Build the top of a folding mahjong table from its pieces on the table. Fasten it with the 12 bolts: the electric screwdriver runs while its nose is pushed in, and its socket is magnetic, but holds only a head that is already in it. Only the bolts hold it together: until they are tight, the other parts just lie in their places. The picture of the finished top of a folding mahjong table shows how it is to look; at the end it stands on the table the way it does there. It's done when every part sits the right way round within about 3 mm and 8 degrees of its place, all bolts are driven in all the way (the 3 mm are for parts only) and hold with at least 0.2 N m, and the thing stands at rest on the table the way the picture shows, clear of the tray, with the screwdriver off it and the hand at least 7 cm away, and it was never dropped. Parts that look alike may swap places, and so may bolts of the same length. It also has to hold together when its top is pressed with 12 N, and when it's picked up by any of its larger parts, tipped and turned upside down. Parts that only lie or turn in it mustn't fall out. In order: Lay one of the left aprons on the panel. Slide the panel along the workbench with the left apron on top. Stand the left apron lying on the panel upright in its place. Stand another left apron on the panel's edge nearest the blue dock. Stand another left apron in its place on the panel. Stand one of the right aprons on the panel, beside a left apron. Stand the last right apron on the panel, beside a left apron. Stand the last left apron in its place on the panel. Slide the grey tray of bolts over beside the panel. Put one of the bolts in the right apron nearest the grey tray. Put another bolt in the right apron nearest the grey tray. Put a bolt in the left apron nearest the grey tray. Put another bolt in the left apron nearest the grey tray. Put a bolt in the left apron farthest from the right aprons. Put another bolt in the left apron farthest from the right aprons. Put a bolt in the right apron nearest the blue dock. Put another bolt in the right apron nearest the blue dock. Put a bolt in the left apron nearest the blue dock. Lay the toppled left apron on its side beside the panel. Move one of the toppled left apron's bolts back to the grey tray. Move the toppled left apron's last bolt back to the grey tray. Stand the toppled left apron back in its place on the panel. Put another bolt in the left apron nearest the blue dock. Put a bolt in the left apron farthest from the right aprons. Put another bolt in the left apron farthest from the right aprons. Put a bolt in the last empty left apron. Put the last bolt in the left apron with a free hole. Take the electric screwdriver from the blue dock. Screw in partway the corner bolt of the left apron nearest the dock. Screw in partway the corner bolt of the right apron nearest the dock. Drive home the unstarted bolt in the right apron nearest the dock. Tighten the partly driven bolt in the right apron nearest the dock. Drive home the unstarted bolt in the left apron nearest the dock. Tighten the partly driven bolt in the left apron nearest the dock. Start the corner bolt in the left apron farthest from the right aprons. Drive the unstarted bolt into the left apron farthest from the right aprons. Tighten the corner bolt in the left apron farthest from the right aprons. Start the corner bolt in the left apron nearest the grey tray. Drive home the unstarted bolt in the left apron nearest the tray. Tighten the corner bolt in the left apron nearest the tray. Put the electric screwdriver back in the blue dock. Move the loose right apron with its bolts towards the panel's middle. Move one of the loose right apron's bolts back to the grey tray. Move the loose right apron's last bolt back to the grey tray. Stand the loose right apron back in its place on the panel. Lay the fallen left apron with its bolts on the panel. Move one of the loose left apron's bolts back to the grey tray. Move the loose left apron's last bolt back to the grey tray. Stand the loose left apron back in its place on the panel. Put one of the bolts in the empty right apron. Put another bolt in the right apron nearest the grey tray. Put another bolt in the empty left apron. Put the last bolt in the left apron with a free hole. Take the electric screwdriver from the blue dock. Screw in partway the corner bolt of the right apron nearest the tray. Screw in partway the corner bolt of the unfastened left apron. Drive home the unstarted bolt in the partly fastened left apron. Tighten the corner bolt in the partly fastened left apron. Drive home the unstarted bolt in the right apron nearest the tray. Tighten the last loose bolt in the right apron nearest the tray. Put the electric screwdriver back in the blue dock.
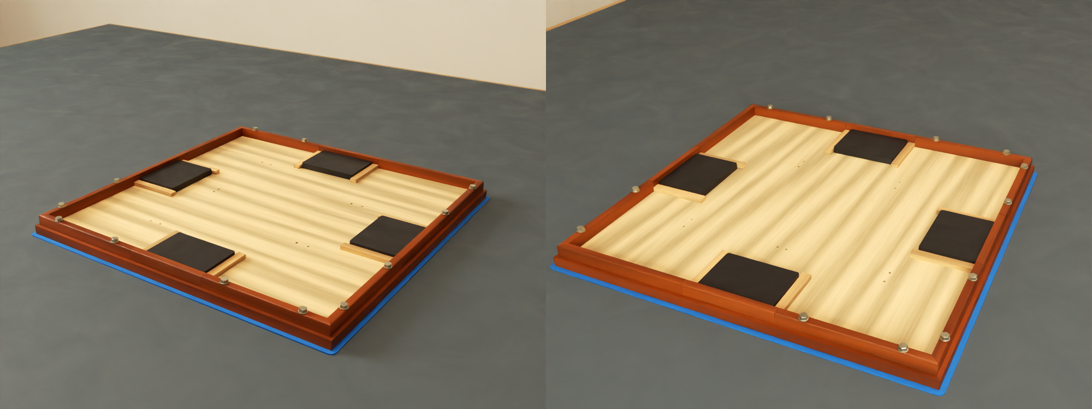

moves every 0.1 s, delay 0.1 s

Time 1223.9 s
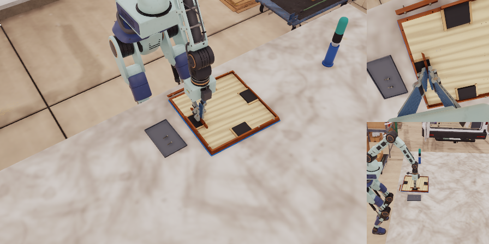C551 R513766472501600500585500552005e487626519

R489485509
R481487513
R473491519
R467496524
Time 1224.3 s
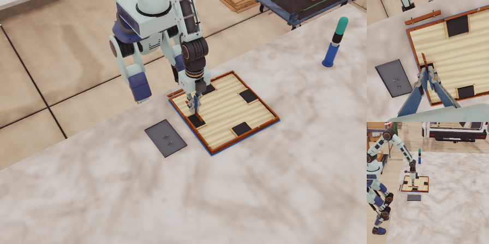C551 R507760476501600500585500552005e484621524

R468503524
R472508521
R480512515
R488512509
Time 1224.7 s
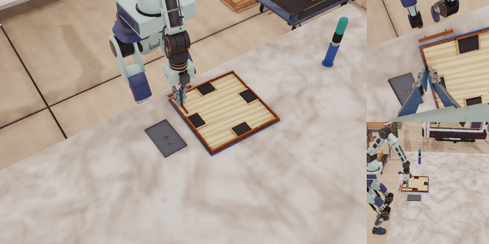C551 R494762486501600500585499552005e477616528

R494510504
R498506501
R500503500
hold
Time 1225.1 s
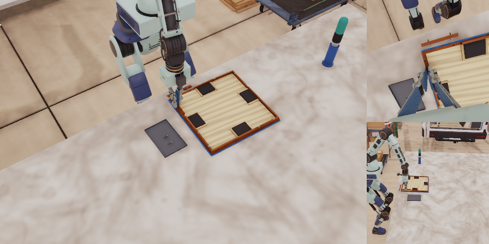C551 R492766487501600500585499552005e477618526

hold
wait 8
R500501500
R500502499
R500504499
